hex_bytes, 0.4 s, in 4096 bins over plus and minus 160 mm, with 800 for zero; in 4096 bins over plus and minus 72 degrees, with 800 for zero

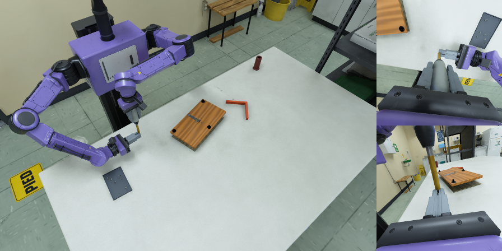R -252 984 691, 78 4 63, 63 0 -78, 3. L -244 840 696, 0 100 0, -79 0 -61, 32. Base. Camera 1088, 0 79 61, 100 0 0

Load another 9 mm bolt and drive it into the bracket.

7FB8057FE7FE7FC803D03800800800800800800FFF800800800
